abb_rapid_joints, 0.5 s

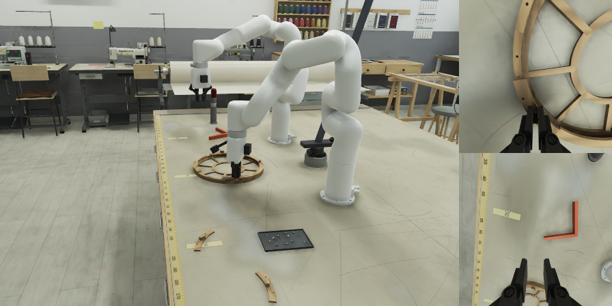R joints 28 -12 -39 126 -8 63 68, 469 -431 231, 0 0 -100, -97 -25 0, 24. L joints 0 6 28 144 -6 31 3, 406 138 51, -1 0 -100, -50 -86 0, 7. Camera 728 1462 645, -20 -91 -35, -98 21 2
T_ROB_R: MoveAbsJ [27.6,-12.0,-39.1,126.4,-8.3,63.1,68.2], vmax, fine, tool0;
T_ROB_R: g_MoveTo 24.0;
T_ROB_L: MoveAbsJ [0.1,6.4,28.3,143.9,-5.7,30.9,3.1], vmax, fine, tool0;
T_ROB_L: g_MoveTo 6.9;

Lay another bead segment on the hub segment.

T_ROB_L: MoveAbsJ [0.3,7.0,28.2,143.8,-6.3,30.5,3.7], vmax, fine, tool0;
T_ROB_L: g_MoveTo 0.0;
